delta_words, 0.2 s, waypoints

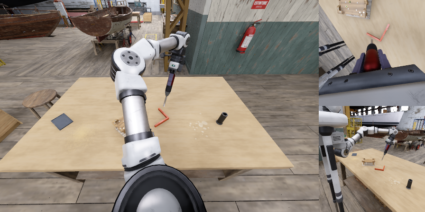R 64 362 544, -20 95 -24, 27 29 92, 36. Base. Head 0 46. Camera 678, 0 72 69, 100 0 0

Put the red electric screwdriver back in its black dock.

R right 53 up 6 near 10 tipaway 1 cw 3 tipright 2 close 36 B500500500
